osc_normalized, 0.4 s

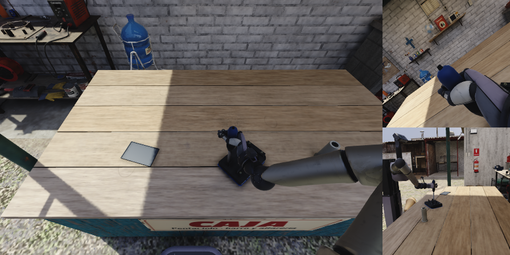R 497 -106 193, 50 86 -7, 86 -50 -6, 0, tips 12 40 101, 17 37 103, 4 39 102, -9 41 100. Base. Head 0 50. Camera 127 -2 662, 64 0 -77, 0 -100 0

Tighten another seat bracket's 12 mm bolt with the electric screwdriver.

[0.002, -0.008, -0.011, 0.000, 0.000, 0.000, 1.00, 0.000, 0.000, 0.000, 0.000, 0.000, 0.000, 0.000, 0.000, 0.000, 0.000, 0.000, 0.000, 0.000, 0.000, 0.000, 0.000, 0.000]
